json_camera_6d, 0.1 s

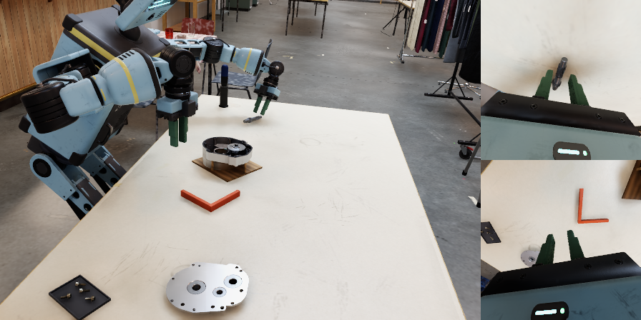R -164 -54 1114, -5 90 44, 51 -35 79, 26. L 87 -226 1949, -37 93 4, 76 32 -57, 32. Base. Camera 1446, 5 -90 -44
{"right": {"position": [-0.164, -0.054, 1.114], "rotation": [-0.860, -0.261, 0.438, 0.507, -0.354, 0.786], "gripper": 0.026}, "left": {"position": [0.087, -0.226, 1.949], "rotation": [0.541, 0.181, 0.822, 0.756, 0.324, -0.569], "gripper": 0.032}, "base": [0.000, 0.000, 0.000]}

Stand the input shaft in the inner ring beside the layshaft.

{"right": {"position": [-0.164, -0.054, 1.113], "rotation": [-0.860, -0.261, 0.438, 0.507, -0.354, 0.786], "gripper": 0.026}, "left": {"position": [0.081, -0.212, 1.950], "rotation": [0.543, 0.185, 0.819, 0.753, 0.325, -0.573], "gripper": 0.032}, "base": [0.000, 0.000, 0.000]}
